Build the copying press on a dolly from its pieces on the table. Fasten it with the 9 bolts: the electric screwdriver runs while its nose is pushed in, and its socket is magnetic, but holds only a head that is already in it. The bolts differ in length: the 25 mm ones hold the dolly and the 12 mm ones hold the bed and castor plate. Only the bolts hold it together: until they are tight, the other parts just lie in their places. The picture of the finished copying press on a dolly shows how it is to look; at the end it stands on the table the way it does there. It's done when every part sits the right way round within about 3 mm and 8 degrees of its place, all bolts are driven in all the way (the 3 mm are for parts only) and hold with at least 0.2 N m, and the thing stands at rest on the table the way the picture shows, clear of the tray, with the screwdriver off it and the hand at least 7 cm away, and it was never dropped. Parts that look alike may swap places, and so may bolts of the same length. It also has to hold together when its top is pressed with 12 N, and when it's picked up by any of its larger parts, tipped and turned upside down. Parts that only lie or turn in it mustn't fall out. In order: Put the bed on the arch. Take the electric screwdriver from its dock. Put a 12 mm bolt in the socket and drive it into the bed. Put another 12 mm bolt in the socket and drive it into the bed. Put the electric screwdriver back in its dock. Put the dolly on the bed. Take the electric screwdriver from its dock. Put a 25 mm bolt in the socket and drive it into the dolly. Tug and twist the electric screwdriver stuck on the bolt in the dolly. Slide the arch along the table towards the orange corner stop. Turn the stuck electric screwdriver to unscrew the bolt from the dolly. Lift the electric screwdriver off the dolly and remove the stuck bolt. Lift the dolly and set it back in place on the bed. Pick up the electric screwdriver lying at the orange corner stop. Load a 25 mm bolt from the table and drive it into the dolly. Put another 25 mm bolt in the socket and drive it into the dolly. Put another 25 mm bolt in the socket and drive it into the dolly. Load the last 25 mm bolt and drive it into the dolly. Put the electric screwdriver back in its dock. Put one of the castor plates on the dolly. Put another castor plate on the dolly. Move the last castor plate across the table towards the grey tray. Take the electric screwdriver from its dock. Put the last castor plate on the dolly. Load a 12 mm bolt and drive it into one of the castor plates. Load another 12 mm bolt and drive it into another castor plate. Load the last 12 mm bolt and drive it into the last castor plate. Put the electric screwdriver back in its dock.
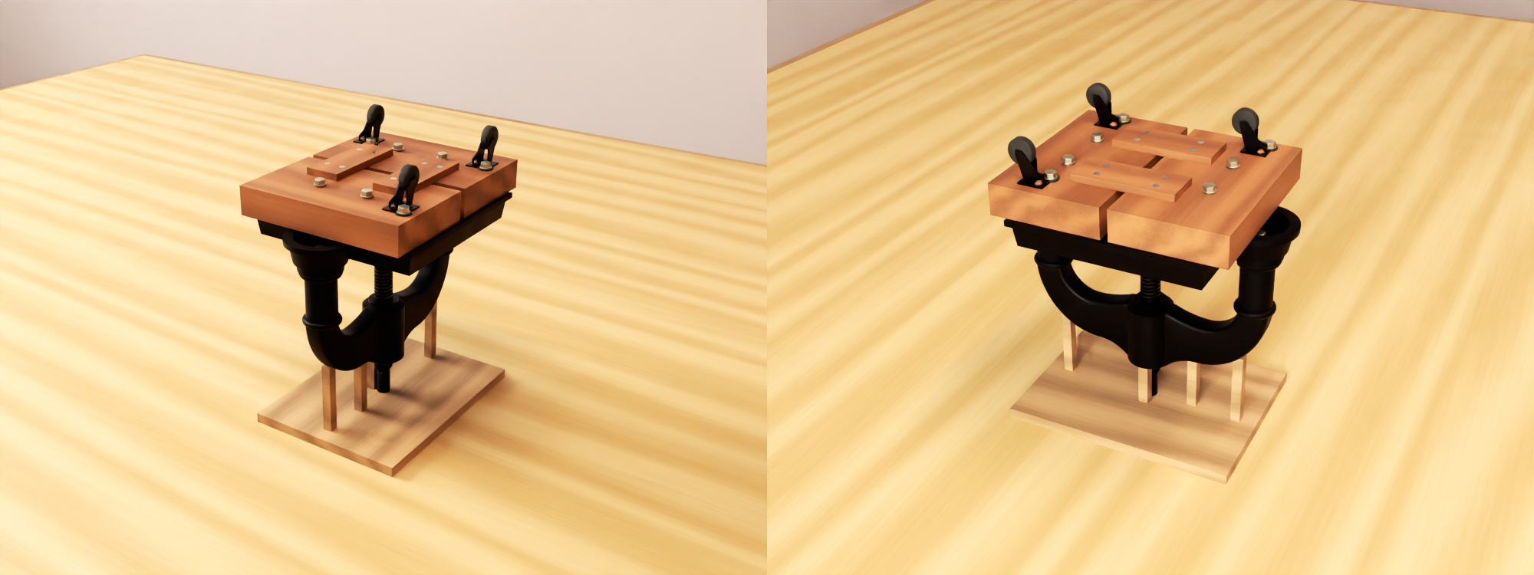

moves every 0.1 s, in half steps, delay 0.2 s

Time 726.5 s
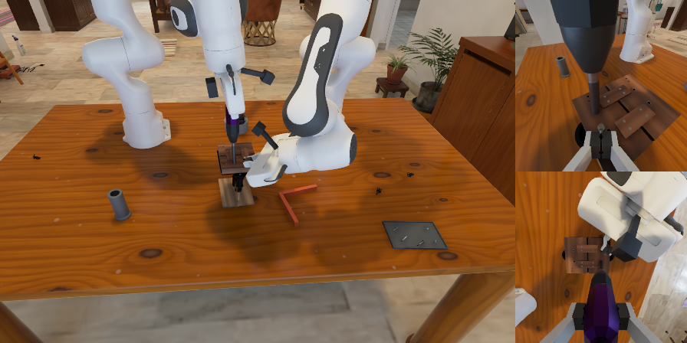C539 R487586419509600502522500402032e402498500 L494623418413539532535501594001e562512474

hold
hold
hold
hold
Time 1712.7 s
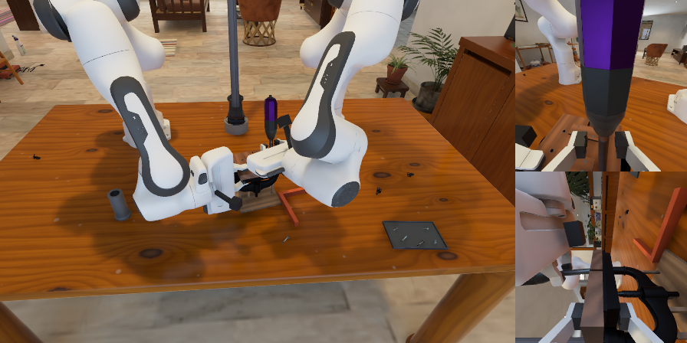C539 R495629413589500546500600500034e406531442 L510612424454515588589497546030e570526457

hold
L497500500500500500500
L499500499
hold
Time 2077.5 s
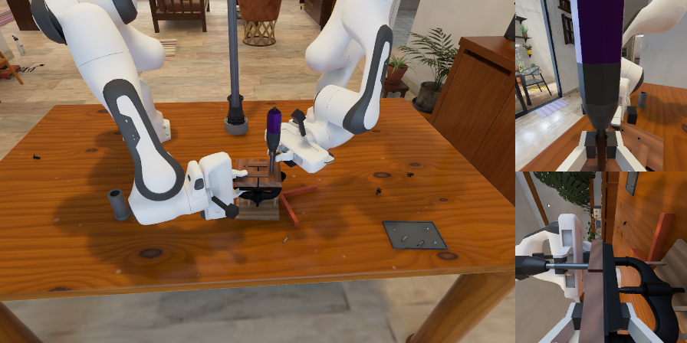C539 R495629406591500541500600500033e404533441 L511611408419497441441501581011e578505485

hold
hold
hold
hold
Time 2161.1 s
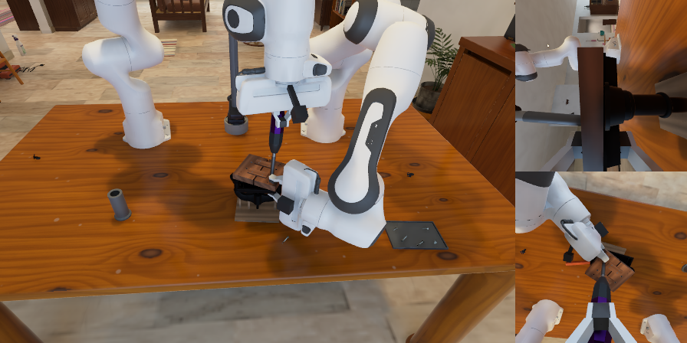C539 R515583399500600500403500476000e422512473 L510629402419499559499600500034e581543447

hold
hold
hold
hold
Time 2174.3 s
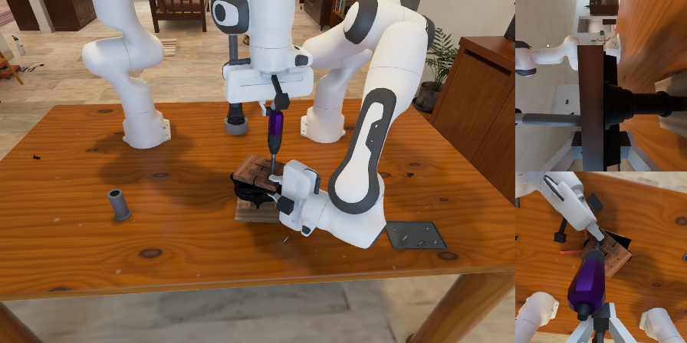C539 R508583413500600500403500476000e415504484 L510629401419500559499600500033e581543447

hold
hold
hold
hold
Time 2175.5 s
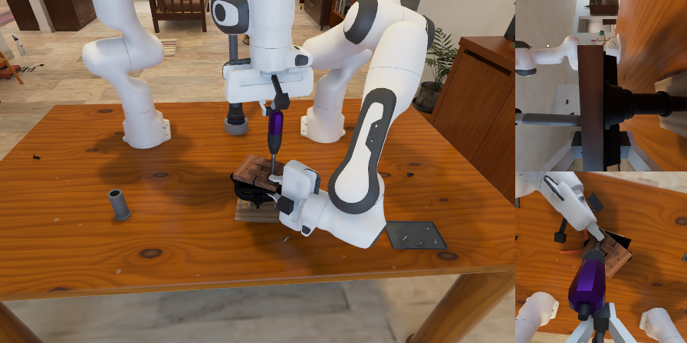C539 R508583413500600500403500476000e415504484 L510629401419500559499600500033e581543447

hold
hold
hold
hold
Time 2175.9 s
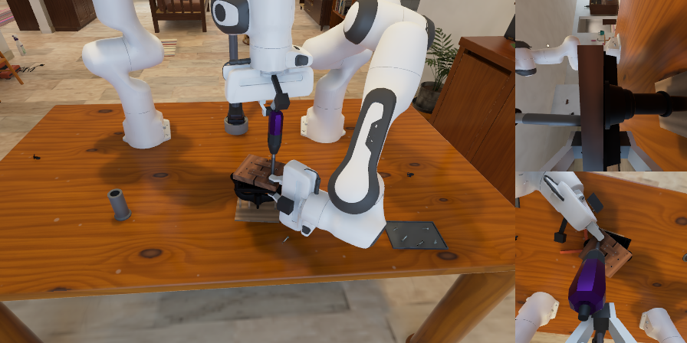C539 R508583413500600500403500476000e415504484 L510629401419500559499600500033e581543447

R497500497
R494500494
R491498492
R491498489
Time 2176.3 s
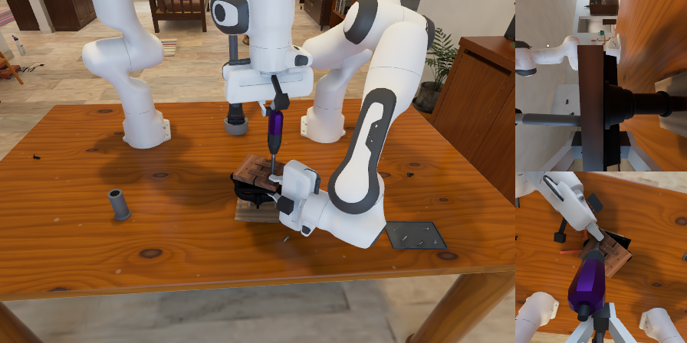C539 R508583412500600500403500476000e415504484 L510629401419500559499600500034e581543447

R490498487
R490498485
R490500485
R491500483
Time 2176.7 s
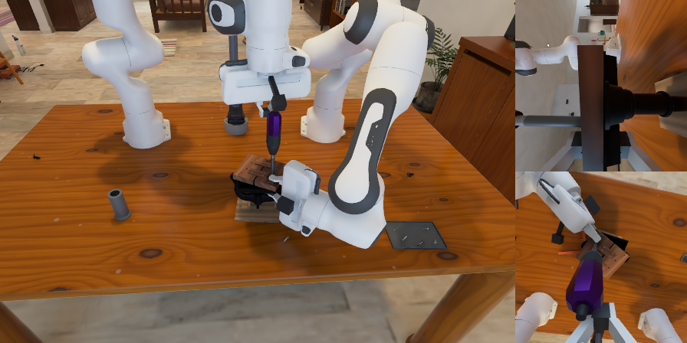C539 R506583411500600500403500475000e414504484 L510629401419499559499600500034e581543447

R493500482
R493500479
R494500483
R496500484
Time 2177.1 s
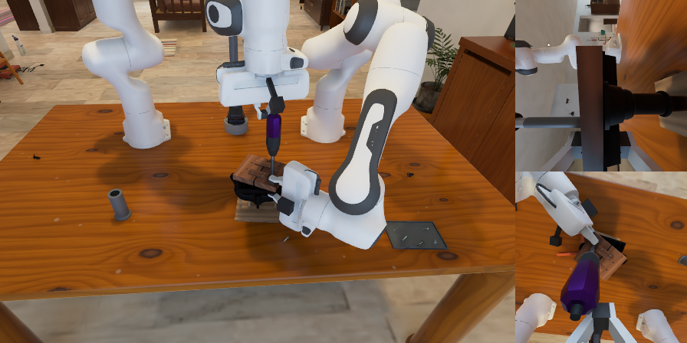C539 R505583408500600500403500475000e414505483 L510629401419499558499600501034e582544447

hold
hold
hold
hold
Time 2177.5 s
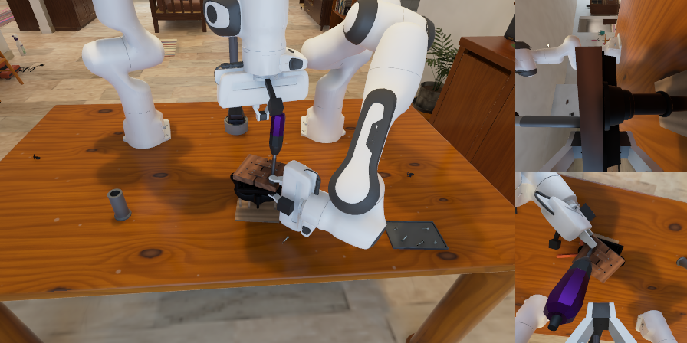C539 R504583406500600500403500476000e414505482 L510629402419499559499600500034e581544447

hold
hold
hold
hold
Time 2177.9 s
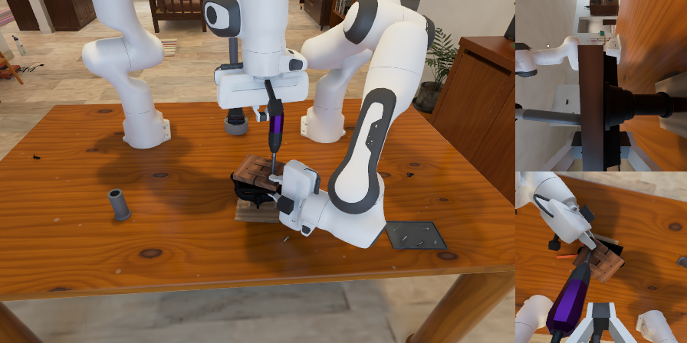C539 R505583406500600500403500476000e414505482 L510629402419499559499600500034e581543447

hold
hold
hold
hold
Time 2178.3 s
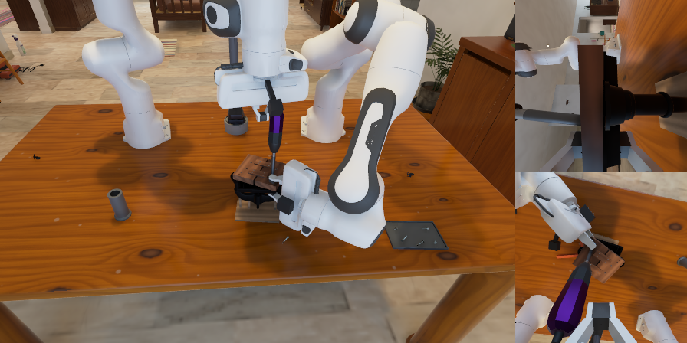C539 R505583406500600500403500476000e414505482 L510629402419500559499600500034e581543447

hold
hold
hold
hold
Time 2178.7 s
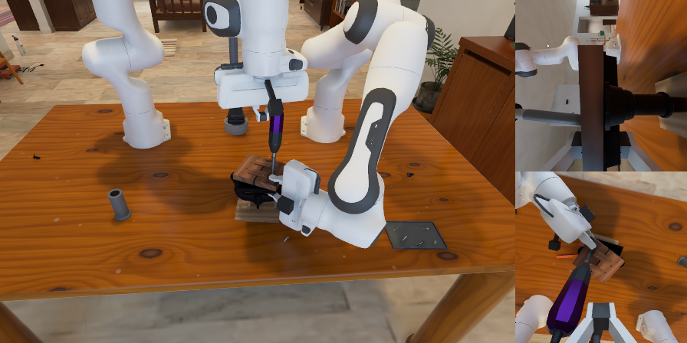C539 R505583406500600500403500476000e414505482 L510629402419500559499600500034e581543447

hold
hold
hold
hold
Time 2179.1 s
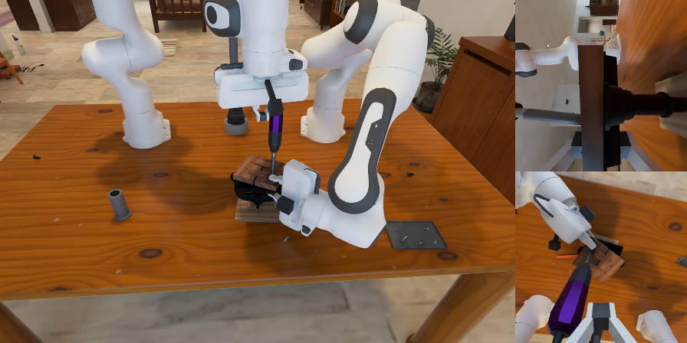C539 R505583406500600500403500476000e414505482 L510629402419500559499600500034e581543447

hold
hold
hold
hold
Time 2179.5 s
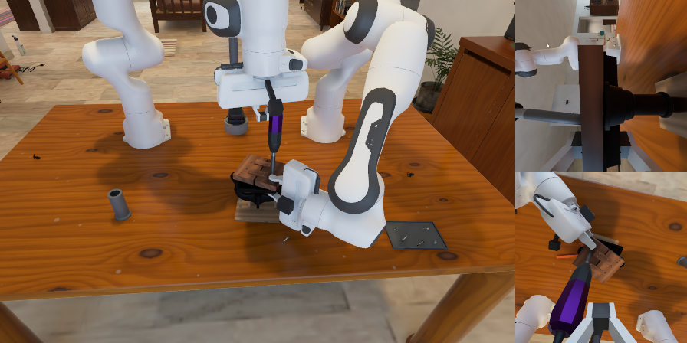C539 R505583406500600500403500476000e414505482 L510629402419500559500600500034e581543447

hold
hold
hold
hold
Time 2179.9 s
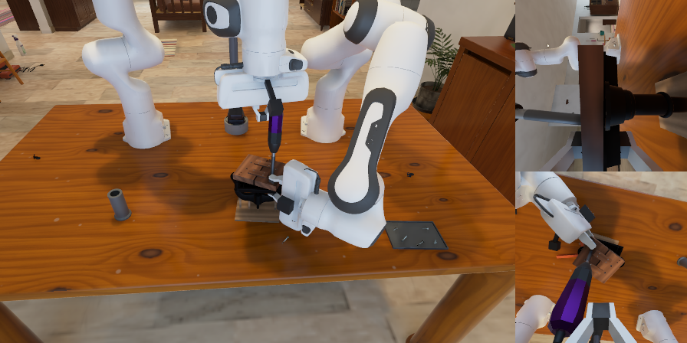C539 R505583406500600500403500476000e414505482 L510629402419500559500600500034e581543447

hold
R500500497
R500500494
R503500491
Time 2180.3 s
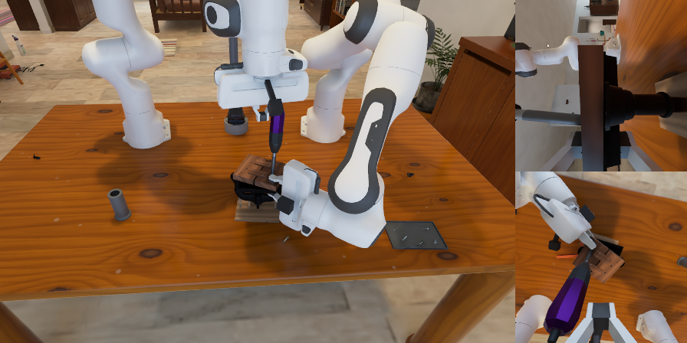C539 R505583406500600500403500476000e415505482 L510629402419500559500600500034e581543447

R503500489
R504500487
R504500487
R507500487
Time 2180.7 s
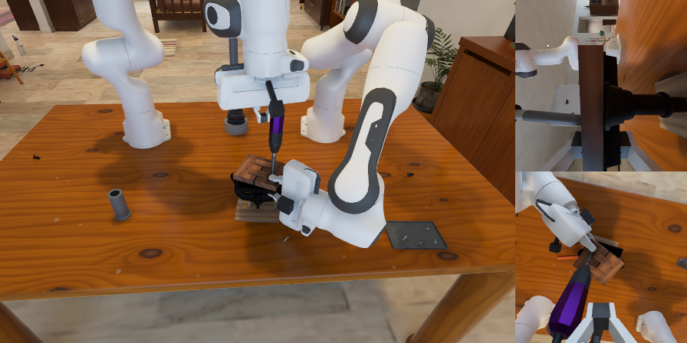C539 R505583404500600500403500476000e415506480 L510629402419500559500600500034e581543447

R507500487
R508502489
R510500490
R510500493
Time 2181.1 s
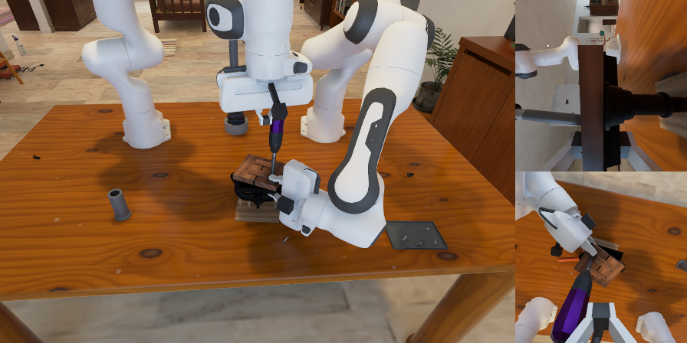C539 R506583401500600500403500476000e416507478 L510629402419500559500600500034e581543447

R508498494
hold
R501502499
hold
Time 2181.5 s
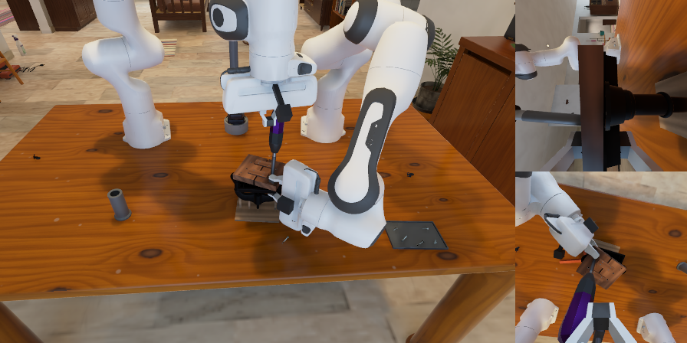C539 R508583400500600500403500476000e418508476 L510629402419500559500600500034e581543447

hold
hold
hold
hold
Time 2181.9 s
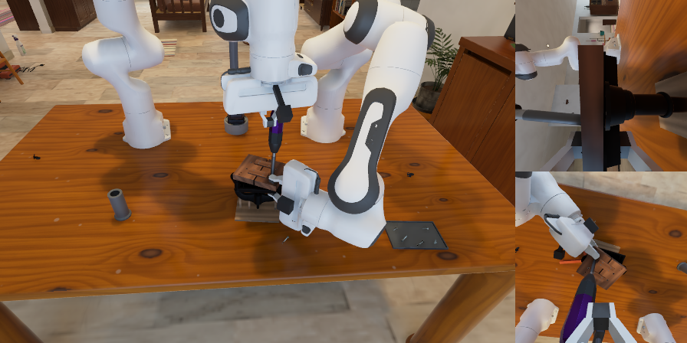C539 R508583400500600500403500476000e418508476 L510629402419500559500600500034e581543447

hold
hold
hold
hold
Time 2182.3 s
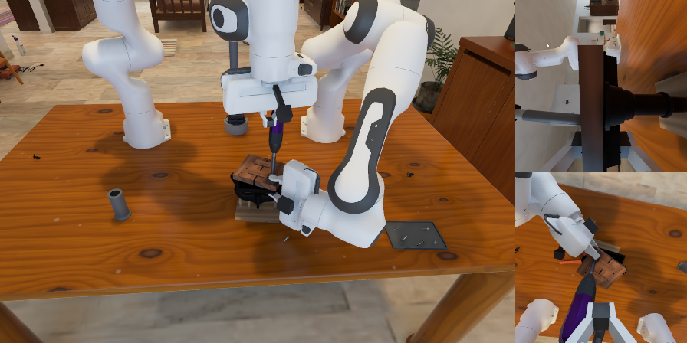C539 R508583400500600500403500476000e418508476 L510629402419500559500600500034e581543447

hold
hold
hold
hold
